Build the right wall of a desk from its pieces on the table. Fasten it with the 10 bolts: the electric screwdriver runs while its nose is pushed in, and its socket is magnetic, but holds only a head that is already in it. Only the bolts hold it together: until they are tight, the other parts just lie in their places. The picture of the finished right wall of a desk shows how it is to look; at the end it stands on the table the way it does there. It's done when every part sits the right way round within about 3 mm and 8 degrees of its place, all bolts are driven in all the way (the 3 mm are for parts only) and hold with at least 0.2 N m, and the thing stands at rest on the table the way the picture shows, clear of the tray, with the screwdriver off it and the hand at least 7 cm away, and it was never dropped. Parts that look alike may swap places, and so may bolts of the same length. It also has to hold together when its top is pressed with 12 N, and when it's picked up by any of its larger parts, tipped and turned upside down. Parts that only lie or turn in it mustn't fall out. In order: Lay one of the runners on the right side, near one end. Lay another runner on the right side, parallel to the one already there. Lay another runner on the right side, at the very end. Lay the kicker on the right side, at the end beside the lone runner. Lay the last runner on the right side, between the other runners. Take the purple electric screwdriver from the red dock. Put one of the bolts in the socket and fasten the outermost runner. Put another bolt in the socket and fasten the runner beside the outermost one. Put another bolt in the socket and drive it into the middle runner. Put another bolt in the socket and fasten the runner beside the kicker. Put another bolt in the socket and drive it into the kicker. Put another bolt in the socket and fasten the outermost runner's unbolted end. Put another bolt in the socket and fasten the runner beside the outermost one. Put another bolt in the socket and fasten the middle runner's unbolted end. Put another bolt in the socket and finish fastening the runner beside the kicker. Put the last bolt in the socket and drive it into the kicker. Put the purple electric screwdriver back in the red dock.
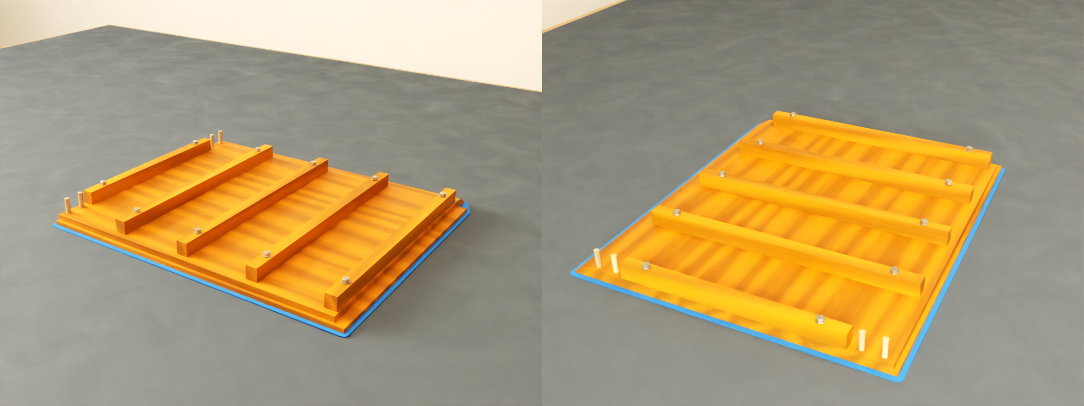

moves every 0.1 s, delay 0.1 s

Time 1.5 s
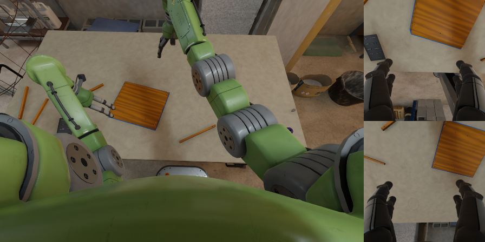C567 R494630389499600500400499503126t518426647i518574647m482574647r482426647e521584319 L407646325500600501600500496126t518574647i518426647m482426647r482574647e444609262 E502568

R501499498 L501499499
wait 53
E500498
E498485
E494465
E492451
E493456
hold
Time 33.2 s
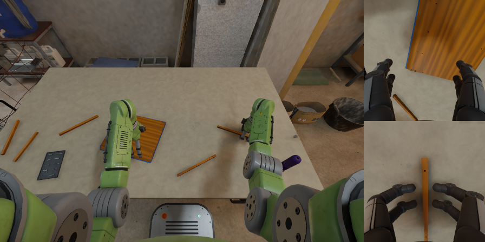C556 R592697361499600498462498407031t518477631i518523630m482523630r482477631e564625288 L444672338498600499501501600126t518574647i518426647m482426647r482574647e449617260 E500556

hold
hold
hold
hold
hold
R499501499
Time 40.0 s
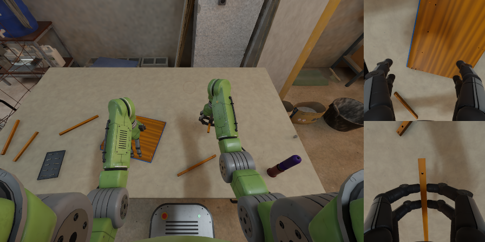C556 R538672365499600500403499525006t518488629i518510630m482510630r482489630e544625290 L445669338499600500501500600126t518574647i518426647m482426647r482574647e449616260 E500556

hold
R500499500
hold
hold
B500501500
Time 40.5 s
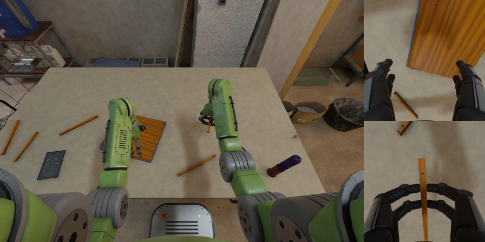C556 R538672365499600500403499525006t518488629i518510630m482510630r482489630e544625290 L445669338499600500501500600126t518574647i518426647m482426647r482574647e449616260 E500556

B497507500
B493518500
L498500498500500500500 B488531499
B484542499
B480552499
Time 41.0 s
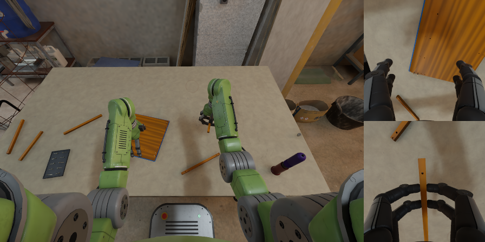C556 R537672365498600500403498525006t518488629i518510630m482510630r482489630e544625290 L443669337498600500501500600126t518574647i518426647m482426647r482574647e448616260 E500556

B477558499
B477560498
B477558498
B479553499
B482546499
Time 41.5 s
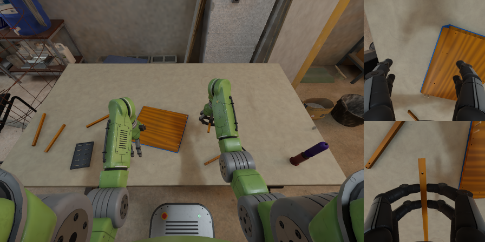C556 R539672365499600500403499525006t518488629i518510630m482510630r482489630e548625292 L445669338499600500501500600126t518574647i518426647m482426647r482574647e453616262 E500556

B487536499
L503499500 B491524499
B496511500
hold
hold
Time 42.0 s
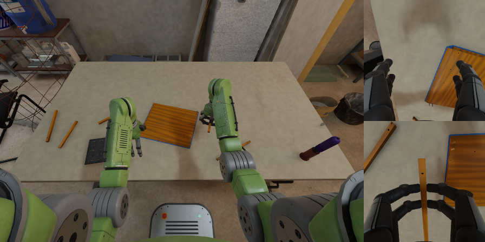C556 R540672366499600500403499525006t518488629i518510630m482510630r482489630e547625291 L446669338499600500501500600126t518574647i518426647m482426647r482574647e451616261 E500556

hold
hold
hold
hold
hold
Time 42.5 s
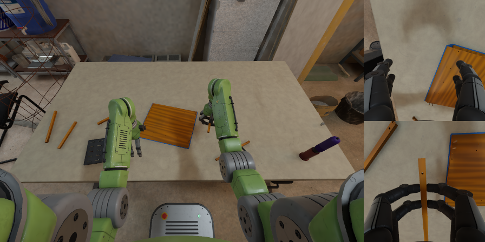C556 R538672365499600500403499525006t518488629i518510630m482510630r482489630e544625290 L445669338498600500501500600126t518574647i518426647m482426647r482574647e449616260 E500556

hold
hold
hold
hold
hold
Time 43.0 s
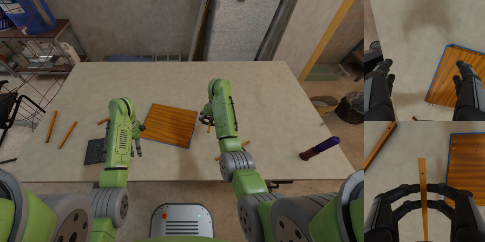C556 R538672365499600500403499525006t518488629i518510630m482510630r482489630e544625290 L445669338498600500501500600126t518574647i518426647m482426647r482574647e449616260 E500556

hold
hold
hold
R491503499
R478508498 L500499498
R466513497
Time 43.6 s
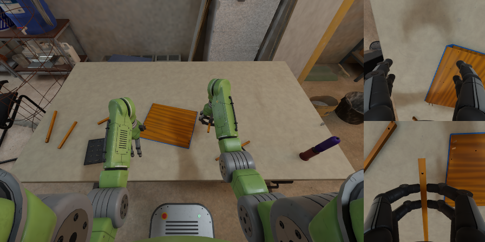C556 R537672365499600500403499525006t518488629i518510630m482510630r482489630e544625290 L445669338498600500501500600126t518574647i518426647m482426647r482574647e449616260 E500556

R457516496
R454517496
R454518497
R459519499
R466522498
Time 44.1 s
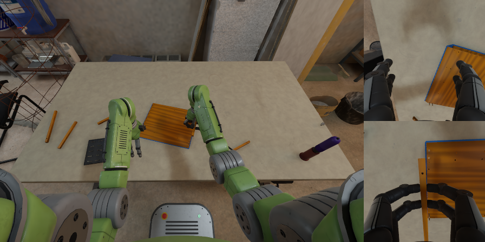C556 R516681364500600500403500525006t518488629i518510630m482510630r482489630e536627291 L445669338498600500501500600126t518574647i518426647m482426647r482574647e449616260 E500556

R474521498
R480519498
R488511499
R496505499501499500500
hold
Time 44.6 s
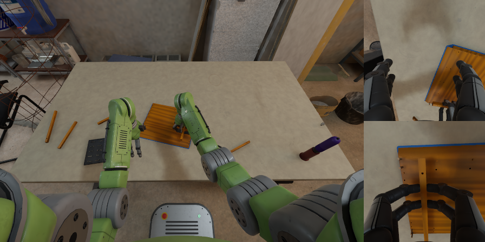C556 R503691364500600500403500525006t518488629i518510630m482510630r482489630e530627293 L445669337498600500501500600126t518574647i518426647m482426647r482574647e449616260 E500556

hold
hold
hold
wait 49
Ri500492497
hold
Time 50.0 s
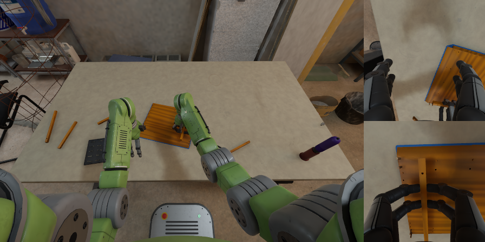C556 R503691364500600500403500524006t518488629i518510630m482510630r482489630e530627292 L445669337498600500501500600126t518574647i518426647m482426647r482574647e449616260 E500556

hold
Ri500492496
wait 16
R500499499
R498500500
R496501500500501500500
R495502500
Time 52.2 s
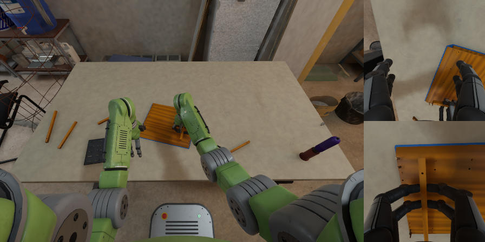C556 R502691364500600500403500524006t518488630i518510630m482510630r482489630e530627293 L445669337498600500501500600126t518574647i518426647m482426647r482574647e449616260 E500556

R495502500r500510495
R496502501
R496501501
R495502500
R495502500500501501500i500491495
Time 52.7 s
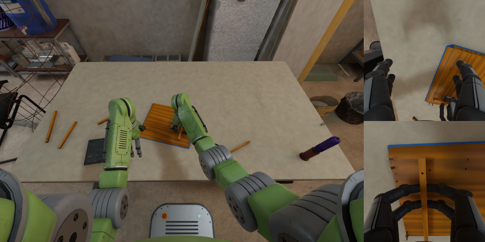C556 R500693365500600500403500525006t518488630i518510630m482510630r482489630e528626294 L445669337498600500501500600126t518574647i518426647m482426647r482574647e449616260 E500556

R495501500
R496501501
R496503501
R497504501
R498504500
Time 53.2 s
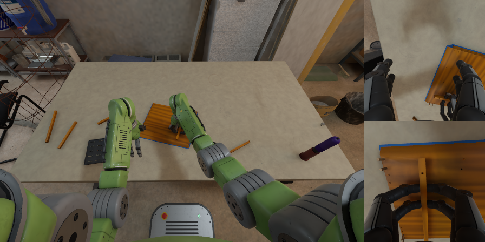C556 R497694366499600500403499526006t518488630i518510630m482510630r482489630e527624296 L445669337498600500501500600126t518574647i518426647m482426647r482574647e449616260 E500556

R500504498
R501504498
R501504499
R501504499
R501504499
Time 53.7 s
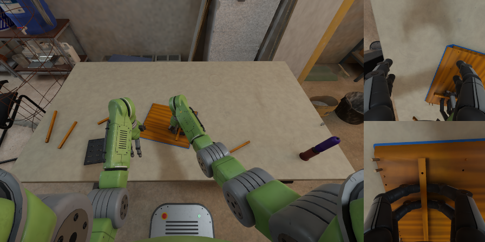C556 R497697366499600500403499526006t518488630i518510630m482510630r482488630e526624296 L445669337498600500501500600126t518574647i518426647m482426647r482574647e449616260 E500556

R501504498
R501499499
hold
hold
hold
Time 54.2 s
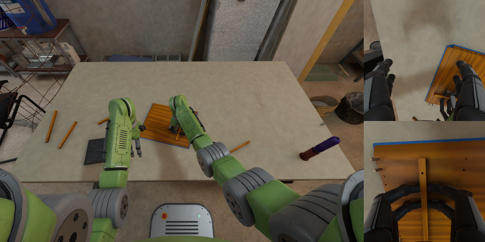C556 R497697366499600500403499526006t518488630i518510630m482510630r482488630e527624296 L445669338498600500501500600126t518574647i518426647m482426647r482574647e449616260 E500556

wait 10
Rm500490495
hold
hold
hold
hold
hold
hold
hold
hold
Rt500504498i500492496m500491496r500509496
R500500498t500502499i500496498m500496498r500504498
Rt500499500i500500501m500500501r500501500
Ri500501500m500501500r500499500
Rt500498500i500502500m500502500r500498500
Rt500498500i500503500m500503500r500498500
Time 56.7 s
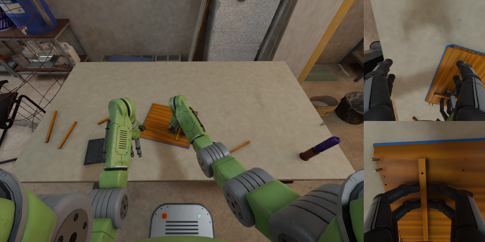C556 R496697366499600500403499526009t518486630i518511631m482511630r482487630e526624296 L445669337498600500501500600126t518574647i518426647m482426647r482574647e449616260 E500556

Rt500496500i500504500m500504500r500496500
Rt500494500i500510500m500509500r500492500
Ri500511500m500510500r500491500
Rt500496501i500510500m500510501r500492501
Ri500507501
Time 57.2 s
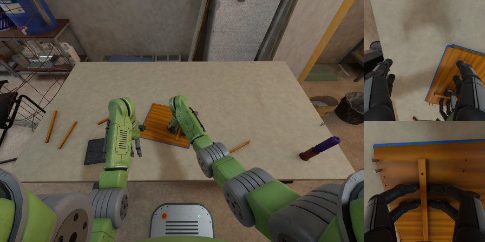C556 R496697366499600500403499526024t518480630i518520630m482520630r482480630e526624296 L445669338498600500501500600126t518574647i518426647m482426647r482574647e449616260 E500556

Ri500502501
Ri500498500
Rt500500501m500499501r500501501
Rt500503499m500498499r500502499
Rt500505498i500495498m500493498r500506498
Rt500508497i500491496m500490496r500510496
Rm500491496
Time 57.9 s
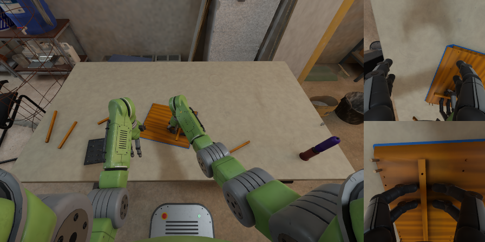C556 R496697366499600500403499526024t518481630i518521630m482522630r482479629e526624296 L445669338498600500501500600126t518574647i518426647m482426647r482574647e449616260 E500556

Rt500496502i500502502m500502502r500498502
hold
Rr500494503
R501499499t500497501
Rt500498501
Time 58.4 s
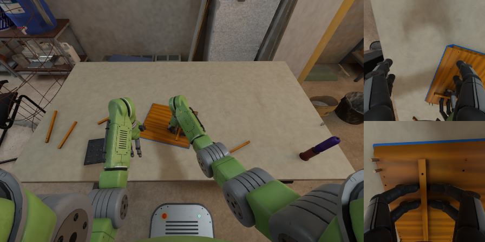C556 R496697366499600500403499526022t518481630i518519630m482519630r482482630e526624296 L445669337498600500501500600126t518574647i518426647m482426647r482574647e449616260 E500556

hold
Rm500501501
hold
hold
hold
hold
hold
Rm500502501
hold
hold
hold
hold
hold
hold
hold
hold
Rm500502502
hold
hold
hold
hold
hold
hold
Rm500503501
hold
Rt500500501
hold
hold
hold
hold
hold
hold
Rt500500499m500501501
Rt500500499
Rt500500499
Rt500500501
hold
hold
hold
Rt500500499
hold
hold
Rt500500501
hold
hold
Rm500501502
hold
hold
hold
Rt500500499m500501501
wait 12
Rm500502500
hold
hold
Rm500501501
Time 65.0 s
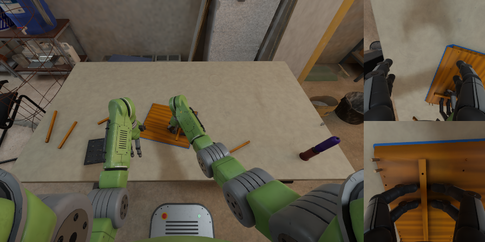C556 R497697366499600500403499526024t518480630i518520630m482520630r482480630e527625296 L445669338498600500501500600126t518574647i518426647m482426647r482574647e449616260 E500556

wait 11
Rm500500502
hold
hold
hold
Rm500501501
hold
hold
hold
hold
hold
hold
hold
hold
hold
Rm500502500
hold
hold
hold
Rm500501501
hold
hold
Rr500500501
hold
hold
hold
hold
Rm500500501
Rr500499500
hold
R500494499t500498500i500502500m500502501r500497500
R500482499m500503501
R505472500500494500500t500497500i500503500m500503500r500497500
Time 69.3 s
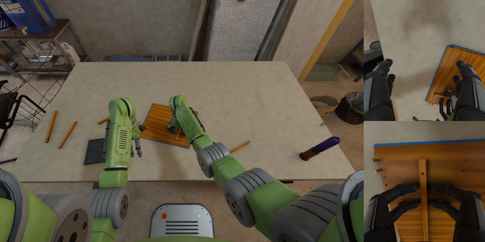C556 R497696365499600500403499526025t518480630i518520630m482521631r482479630e527625296 L445669338498600500501500600126t518574647i518426647m482426647r482574647e449616260 E500556

R515470499500482500500
R524477499500471499500
R530489498500463499500
R533497498500460500500
R533498499500459500500
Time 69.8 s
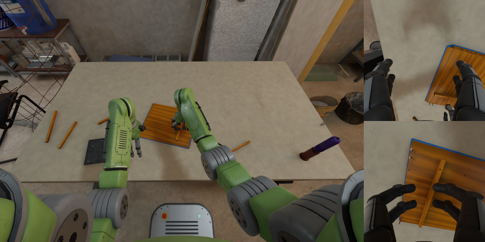C556 R505685366499600501401499489030t518477630i518523630m482523631r482477631e531625293 L445669338498600500501500600126t518574647i518426647m482426647r482574647e449616260 E500556

R532497501500459499500
R531497501500458499500
R532496501500458499500
R533496500500459499500
R534497499500459499500
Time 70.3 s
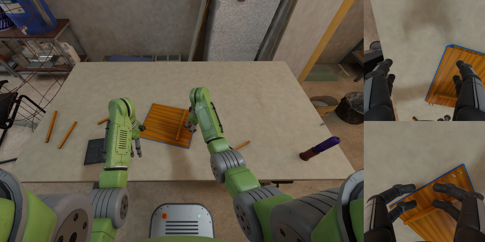C556 R521684367499600500435499424030t518477630i518523630m482523631r482477631e538626291 L445669337498600500501500600126t518574647i518426647m482426647r482574647e449616260 E500556

R533497498500458500500
R533497498500458500500
R534497499500458499500
R537498499500460499500
R541502499500462499500
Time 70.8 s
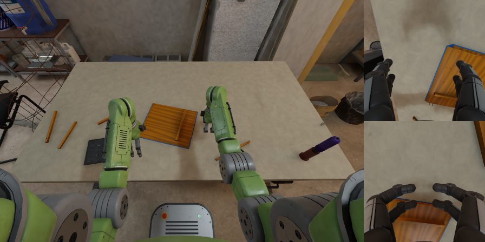C556 R538682367499600499504499400030t518477630i518523630m482523631r482477631e545625289 L445669338498600500501500600126t518574647i518426647m482426647r482574647e449616260 E500556

R544505499500470500500
R545509499500482500500
R541511500500492500500
R533510499
R522506499501500499500
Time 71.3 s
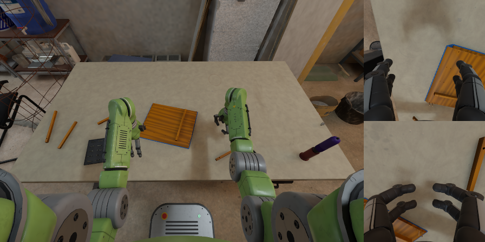C556 R559686367499600498547499412030t518477630i518523630m482523631r482477631e553624290 L445669338498600500501500600126t518574647i518426647m482426647r482574647e449616260 E500556

hold
hold
R499499499
hold
hold
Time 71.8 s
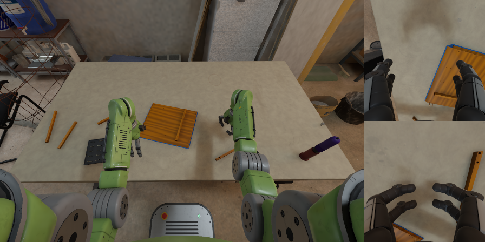C556 R565688367499600499547500412030t518477630i518523630m482523631r482477631e555624290 L445669338498600500501500600126t518574647i518426647m482426647r482574647e449616260 E500556

hold
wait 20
R504500493
R509500485
R515502475
R519503467
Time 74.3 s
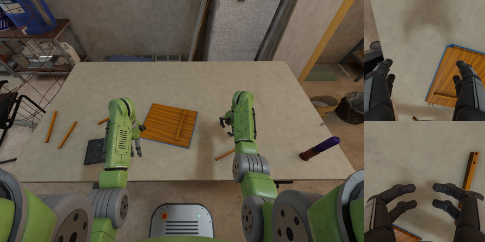C556 R567688364499600499547500412030t518477630i518523630m482523631r482477631e555625287 L445669337498600500501500600126t518574647i518426647m482426647r482574647e449616260 E500556

R521504462500501500500
R520505462
R517508466
R513512472
R509516482
